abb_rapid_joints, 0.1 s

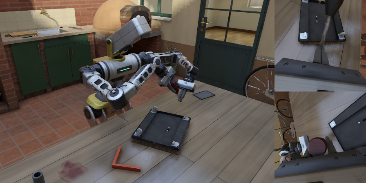R joints 83 8 -65 106 -114 82 -85, 406 133 231, 34 56 -76, 8 -82 -57, 35. L joints 60 81 -64 116 -61 61 -55, 384 224 115, 11 -68 -72, -98 -17 1, 1. Torso joints 303. Base. Camera 1088 -811 748, -66 62 -43, 68 73 1
T_ROB_R: MoveAbsJ [83.0,7.7,-64.9,105.8,-114.1,81.7,-85.2], vmax, fine, tool0;
T_ROB_R: g_MoveTo 34.8;
T_ROB_L: MoveAbsJ [60.4,80.6,-63.7,116.3,-61.2,60.8,-54.6], vmax, fine, tool0;
T_ROB_L: g_MoveTo 1.0;
Set_torso [302.6];
Set_base [0.0,0.0,0.0];

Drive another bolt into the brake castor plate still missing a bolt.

T_ROB_R: MoveAbsJ [86.1,1.8,-64.5,98.6,-111.2,92.1,-64.2], vmax, fine, tool0;
T_ROB_R: g_MoveTo 24.8;
T_ROB_L: MoveAbsJ [60.4,80.7,-63.6,116.3,-60.8,60.6,-54.8], vmax, fine, tool0;
T_ROB_L: g_MoveTo 0.0;
